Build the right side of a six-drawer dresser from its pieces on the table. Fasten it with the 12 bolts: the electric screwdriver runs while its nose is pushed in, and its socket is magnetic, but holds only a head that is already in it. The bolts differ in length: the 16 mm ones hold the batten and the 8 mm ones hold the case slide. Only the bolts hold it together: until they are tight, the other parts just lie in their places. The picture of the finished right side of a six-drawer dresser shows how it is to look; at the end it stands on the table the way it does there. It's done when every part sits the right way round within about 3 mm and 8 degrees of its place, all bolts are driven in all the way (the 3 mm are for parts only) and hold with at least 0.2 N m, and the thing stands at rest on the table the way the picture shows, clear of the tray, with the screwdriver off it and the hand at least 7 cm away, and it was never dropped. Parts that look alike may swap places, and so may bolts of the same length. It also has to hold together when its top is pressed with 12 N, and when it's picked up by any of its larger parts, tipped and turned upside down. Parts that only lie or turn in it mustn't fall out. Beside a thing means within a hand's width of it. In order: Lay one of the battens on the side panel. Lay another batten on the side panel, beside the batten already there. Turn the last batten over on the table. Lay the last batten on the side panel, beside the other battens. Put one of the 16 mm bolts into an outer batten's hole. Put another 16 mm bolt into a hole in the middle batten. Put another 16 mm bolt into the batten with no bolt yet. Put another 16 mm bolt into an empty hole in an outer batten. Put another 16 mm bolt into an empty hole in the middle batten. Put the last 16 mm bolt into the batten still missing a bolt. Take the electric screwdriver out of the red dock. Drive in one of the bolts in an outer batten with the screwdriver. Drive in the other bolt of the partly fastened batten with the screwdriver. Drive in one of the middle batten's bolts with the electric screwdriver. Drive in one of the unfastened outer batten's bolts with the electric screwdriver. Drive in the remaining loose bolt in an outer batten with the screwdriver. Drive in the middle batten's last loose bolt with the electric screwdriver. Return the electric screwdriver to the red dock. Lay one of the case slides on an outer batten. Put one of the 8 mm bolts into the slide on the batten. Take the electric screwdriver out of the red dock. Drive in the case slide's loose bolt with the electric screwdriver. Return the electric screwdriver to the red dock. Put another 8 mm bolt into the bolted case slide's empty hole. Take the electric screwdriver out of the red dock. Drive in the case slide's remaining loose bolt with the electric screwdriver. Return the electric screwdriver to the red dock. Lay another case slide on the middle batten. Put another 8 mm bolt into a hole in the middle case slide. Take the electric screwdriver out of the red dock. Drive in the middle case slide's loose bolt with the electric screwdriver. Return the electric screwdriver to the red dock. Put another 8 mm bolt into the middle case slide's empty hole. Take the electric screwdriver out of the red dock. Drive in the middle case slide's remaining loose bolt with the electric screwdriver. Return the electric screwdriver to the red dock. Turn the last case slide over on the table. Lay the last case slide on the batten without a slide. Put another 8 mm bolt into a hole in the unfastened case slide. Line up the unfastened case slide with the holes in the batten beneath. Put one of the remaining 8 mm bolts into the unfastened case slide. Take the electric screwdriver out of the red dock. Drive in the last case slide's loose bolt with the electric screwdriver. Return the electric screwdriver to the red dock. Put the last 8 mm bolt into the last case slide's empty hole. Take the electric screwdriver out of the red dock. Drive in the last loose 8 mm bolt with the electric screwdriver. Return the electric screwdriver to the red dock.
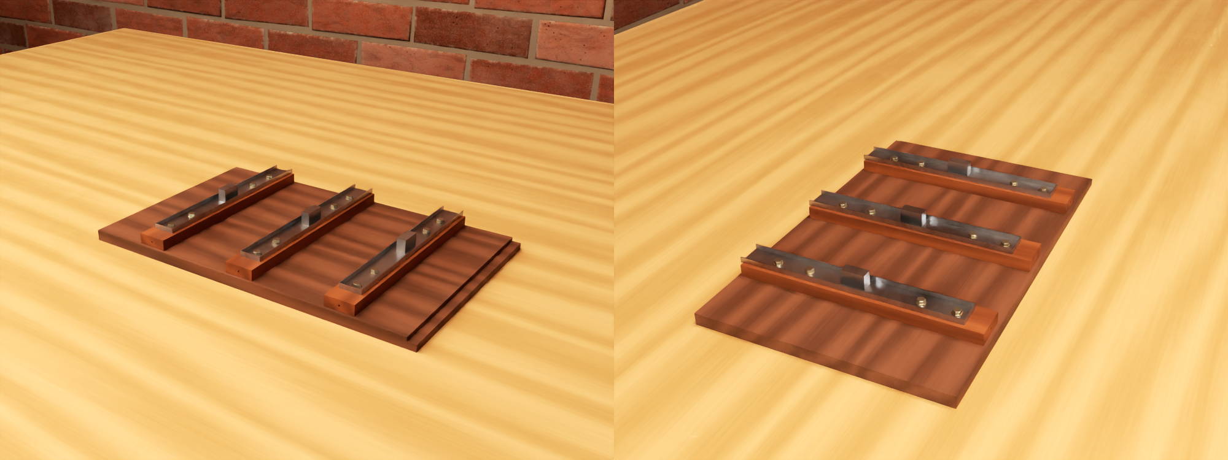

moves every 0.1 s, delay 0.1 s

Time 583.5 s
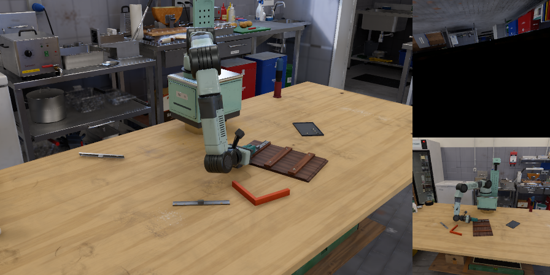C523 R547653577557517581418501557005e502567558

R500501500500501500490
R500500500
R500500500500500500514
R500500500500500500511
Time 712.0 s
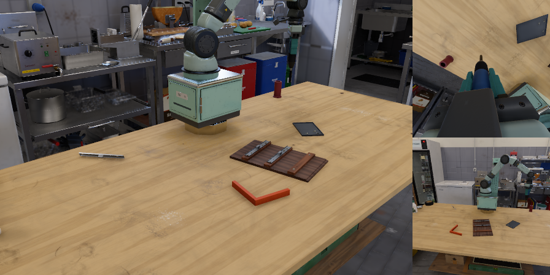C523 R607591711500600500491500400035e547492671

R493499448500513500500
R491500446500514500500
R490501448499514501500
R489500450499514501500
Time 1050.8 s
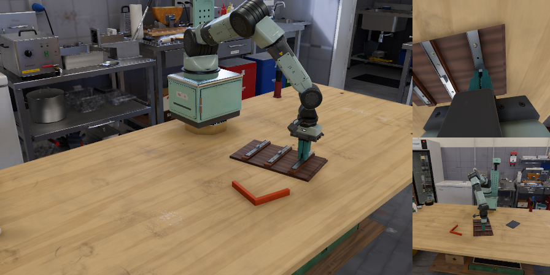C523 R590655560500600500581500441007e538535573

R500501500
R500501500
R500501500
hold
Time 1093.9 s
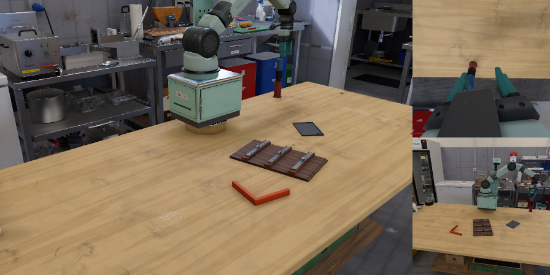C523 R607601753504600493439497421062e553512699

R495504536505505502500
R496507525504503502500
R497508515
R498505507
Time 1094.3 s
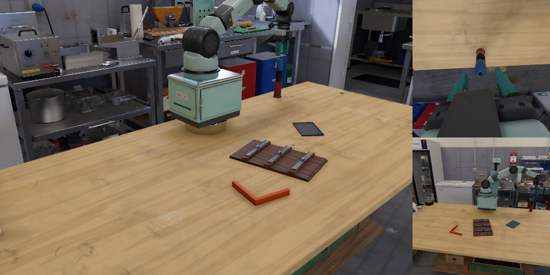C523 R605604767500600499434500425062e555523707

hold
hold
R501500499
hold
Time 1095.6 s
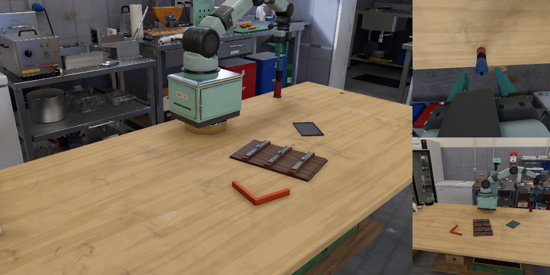C523 R605605768500600500434500425062e555523707

R498528500
R498533500500500500488
R499530500
R500525500
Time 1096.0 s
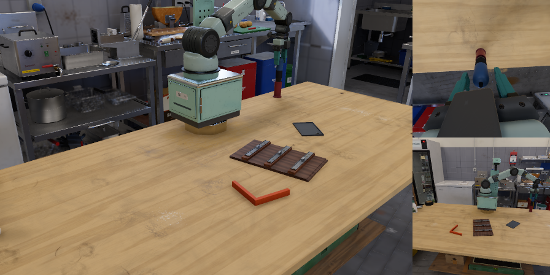C523 R604618768500600500433500425050e556529709

R500518500
R499513500
R500507500
hold
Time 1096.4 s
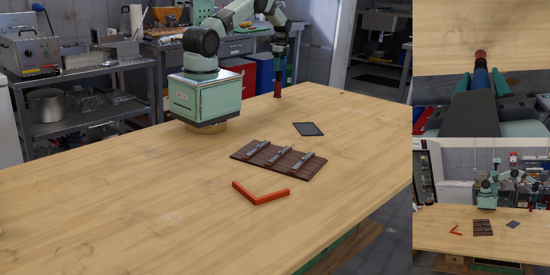C523 R604624768500600500433500425050e557531710

hold
R500499500500500500460
R500500500500500500460
R500500500500500500460
R500500500500500500464
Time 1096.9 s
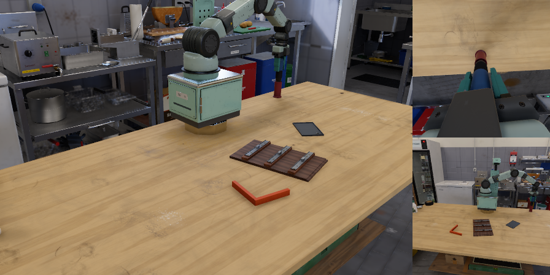C523 R604624768500600500433500425036e557531710

hold
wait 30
R500497500
R500487500
R500473500
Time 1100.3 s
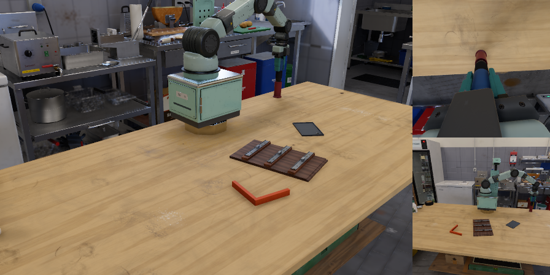C523 R604623768500600500433500425036e557530710

R501457500
R502450498
R503451493500499500500
R503456484500498500500
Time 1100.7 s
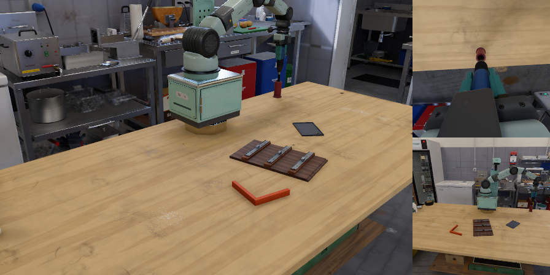C523 R605603766500600500434500425036e555522706

R504469469500497500500
R506480455500495500500e500467465
R506487447500494501500
R504491446500494501500
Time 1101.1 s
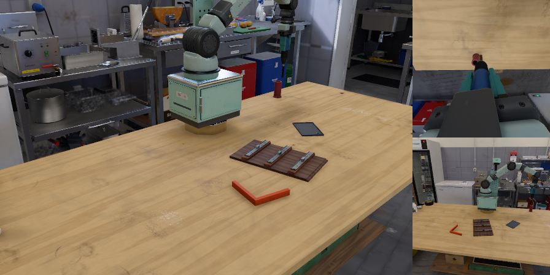C523 R607593749500600500439500421036e554508692

R503493446500495500500
R502494447500494500500
R501495447500494500500
R499497447500494500500
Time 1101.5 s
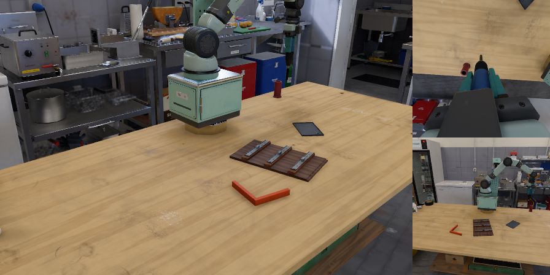C523 R608591725500600501446500416036e551497678

R498498448499493500500
R497497446499493500500
R496497447500493500500
R496498447500492500500
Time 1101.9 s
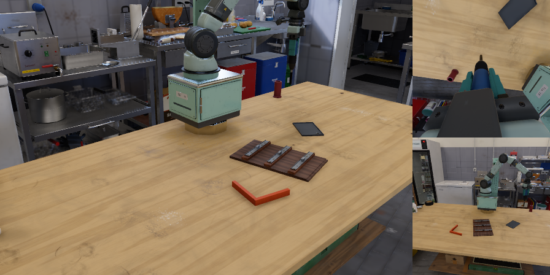C523 R606591702500600500456500410036e546490665

R495499446500492500500
R494499444500492501500
R494499444500492501500
R494499446499492500500
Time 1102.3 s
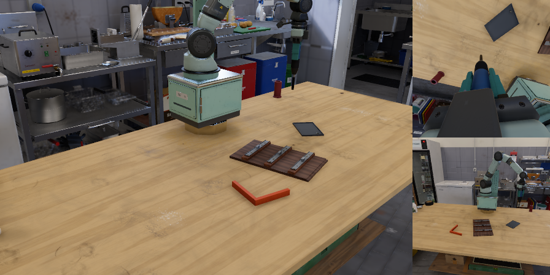C523 R604591678499600501467501406036e541486654

R494500445499491499500
R493499447500491500500
R494498446500490500500
R494497446500490500500
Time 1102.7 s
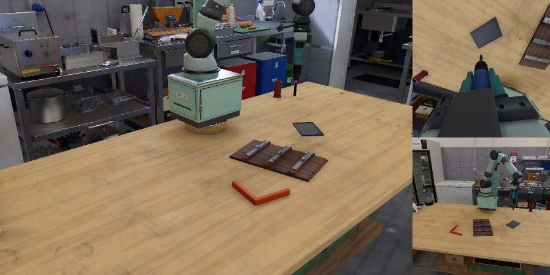C523 R601591654500600500481501402036e536483645

R495499448500490500500
R496501448499490500500
R497501449499490500500
R498501448500490500500
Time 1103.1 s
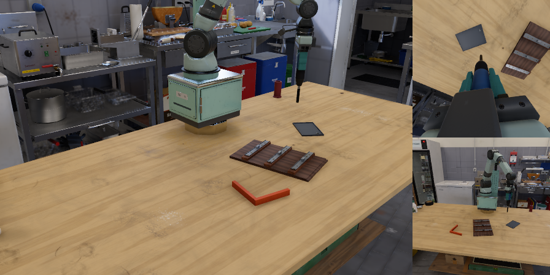C523 R600591632500600500496500400036e534483638

R499504446500490500500
R500506444500491500500
R500507444500491500500
R500509443499491500500
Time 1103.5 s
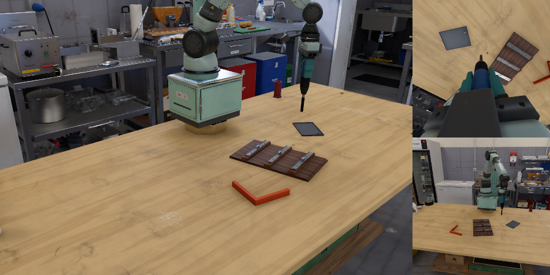C523 R599594608500600501510501401036e537487627

R499511444499492500500
R498513446500492500500
R498515448500493499500
R497517452499494499500
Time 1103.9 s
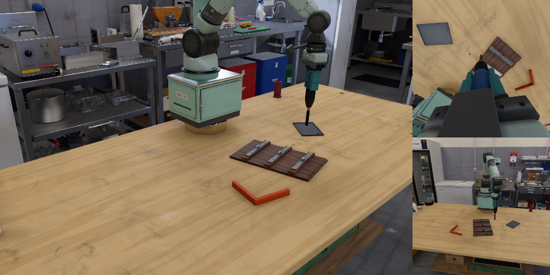C523 R599600584500600501522501402036e540493614

R496521457499494500500
R497522467500495500500
R498522478500497500500
R499520488
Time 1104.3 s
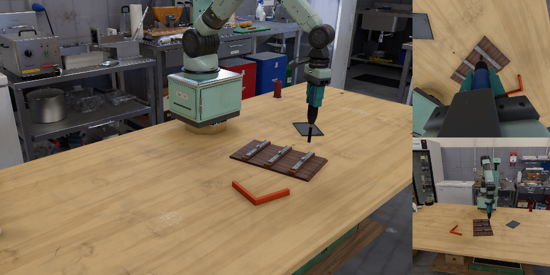C523 R597610569500600500529500404036e543501603

R500516495
R500511499
R501505501
hold
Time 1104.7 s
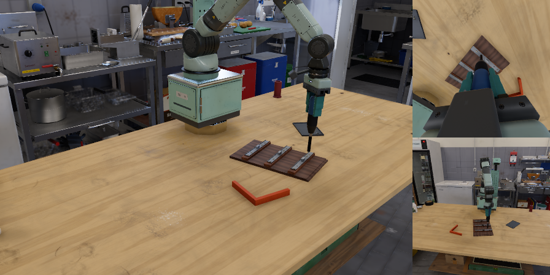C523 R597615568500600500529500404036e544504601

hold
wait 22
R499500500
R498502500
R497504499
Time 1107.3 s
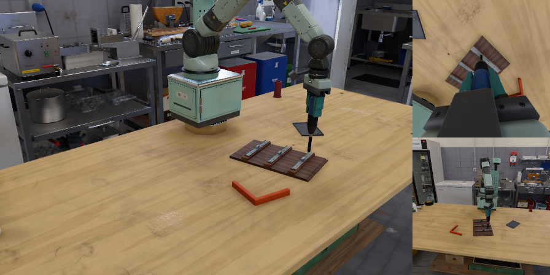C523 R597616568500600500529500404036e545504601

R497504499
R498504500
R498503500
R498502500
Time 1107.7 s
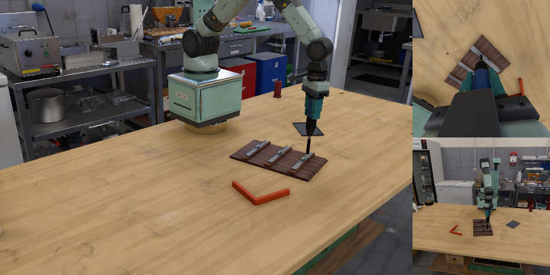C523 R596618568500600500529500404036e545505600

R499501500
hold
R500500500
R500500500
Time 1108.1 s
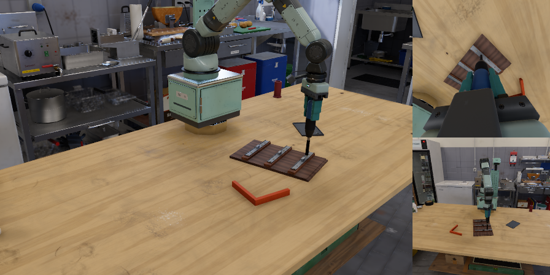C523 R596619568500600500529500404036e545505600

R500501500
hold
R500500500
R500500500
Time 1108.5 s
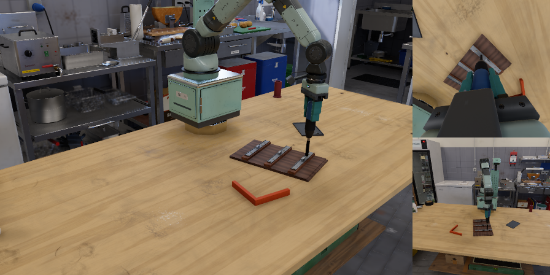C523 R596619568500600500529500404036e545505600

hold
R500500500
hold
hold
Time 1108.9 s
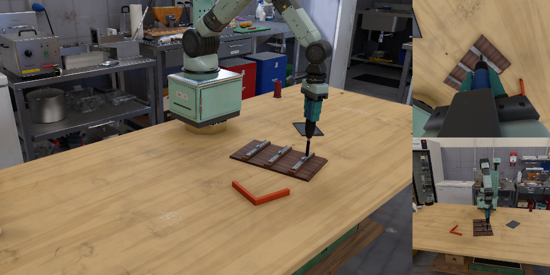C523 R596620567500600500529500404036e545505600

hold
hold
hold
hold
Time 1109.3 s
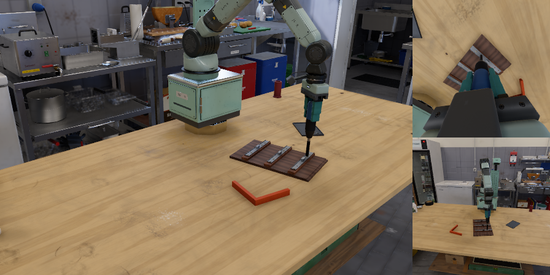C523 R596620567500600500529500404036e545505600

hold
hold
hold
hold
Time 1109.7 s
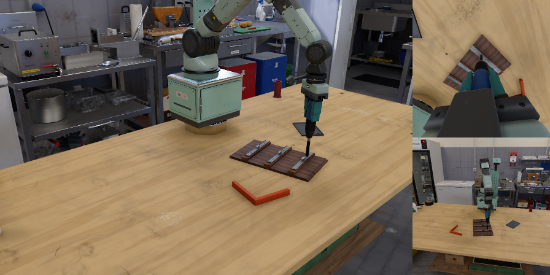C523 R596620567500600500529500404036e545505600

hold
hold
hold
hold
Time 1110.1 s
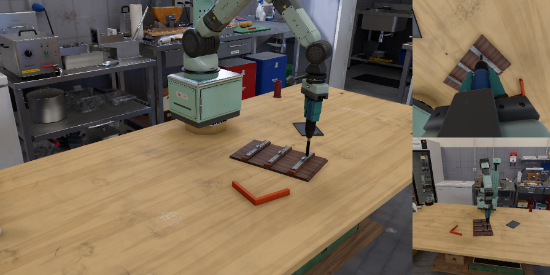C523 R596620567500600500529500404036e545505600

hold
hold
hold
hold
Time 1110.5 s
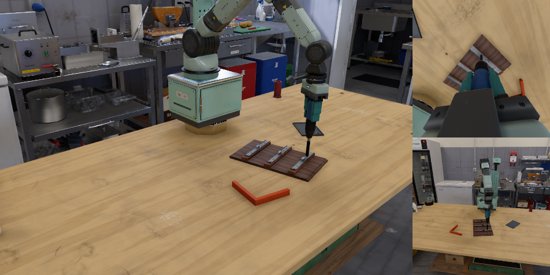C523 R596620567500600500529500404036e545505600

hold
Re497502495
hold
hold
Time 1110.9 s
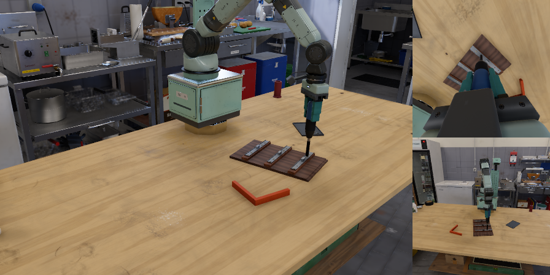C523 R596620568500600500529500404036e544506599

hold
hold
hold
hold
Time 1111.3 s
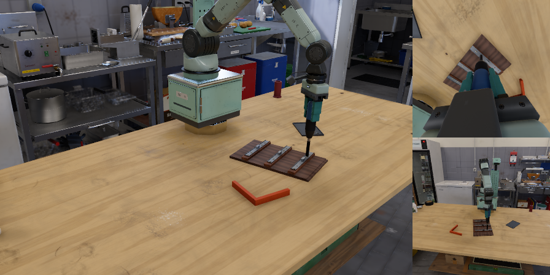C523 R596620567500600500529500404036e544506599

R500500500
R500500499501499500500
hold
hold
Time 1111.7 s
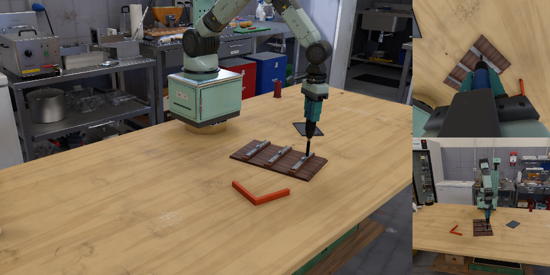C523 R596620567501600500530500405036e544506598

hold
R500500500
hold
hold
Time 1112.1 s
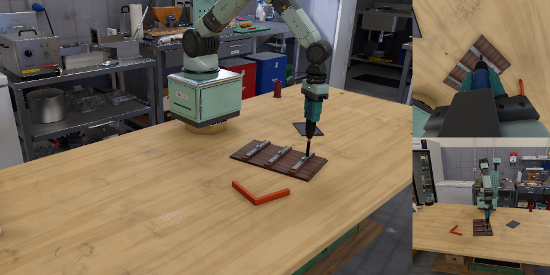C523 R596620567501600500530500405036e544506598

hold
hold
hold
hold
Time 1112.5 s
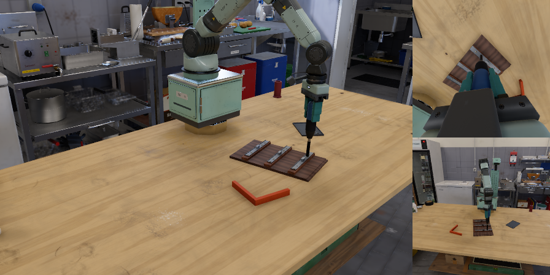C523 R596620567501600500530500405036e544506598

hold
hold
hold
hold
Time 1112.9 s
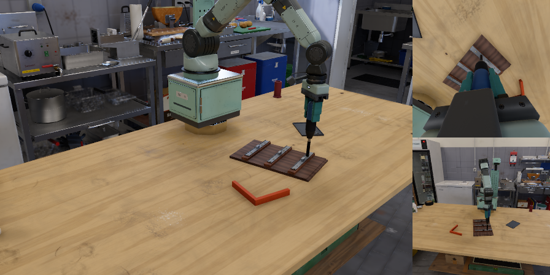C523 R596620567501600500530500405036e544506598

hold
hold
hold
hold
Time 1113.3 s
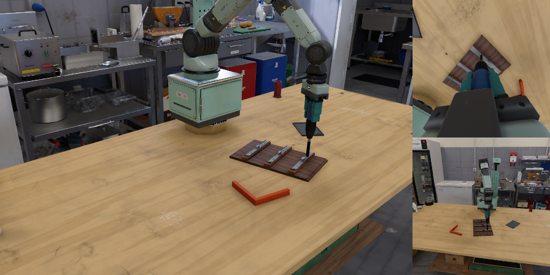C523 R596620567501600500530500405036e544506598

hold
hold
R499499500
hold
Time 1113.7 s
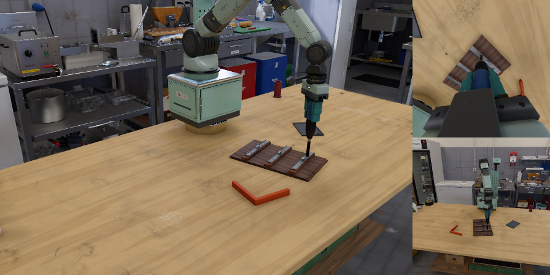C523 R596620567501600500530500405036e544506598

R499500500501501501500
R499500500
R500499500501500500500
hold
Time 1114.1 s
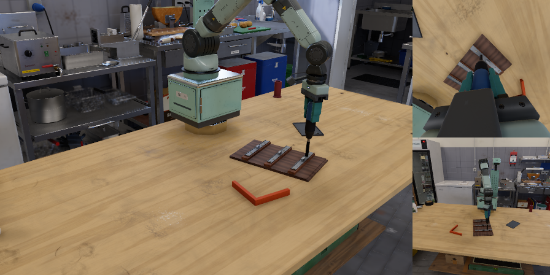C523 R596620567500600501529501404036e544506598

hold
R499500500
hold
hold
